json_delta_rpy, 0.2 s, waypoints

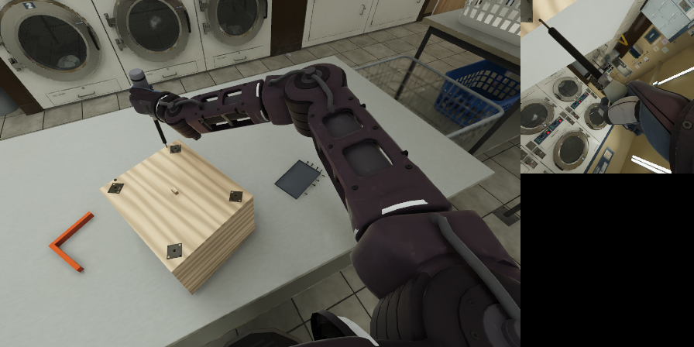R 730 -26 345, 96 -26 -7, 25 96 -13, 0, tips 30 53 86, 16 30 60, 4 28 60, -7 25 56, -18 24 55. Base. Head -26 51. Camera 121 -35 697, 56 -27 -78, -44 -90 0

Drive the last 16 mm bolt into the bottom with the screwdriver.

{"arm": {"position": {"x": 0.7, "y": 0.2, "z": -0.8}, "rotation": {"roll": 0.1, "pitch": 0.2, "yaw": 0.0}, "thumb": {"thumb_x": -1.3, "thumb_y": 2.5, "thumb_z": -1.0}, "index": {"index_x": 1.3, "index_y": 9.2, "index_z": -15.8}, "middle": {"middle_x": -0.5, "middle_y": 8.0, "middle_z": -13.0}, "ring": {"ring_x": -1.0, "ring_y": 11.1, "ring_z": -9.9}, "little": {"little_x": -0.1, "little_y": 9.1, "little_z": -16.9}}, "base": {"forward": 0.0, "left": -0.1, "turn_left": 0.0}, "head": {"pan": 0.1, "tilt": 0.0}}
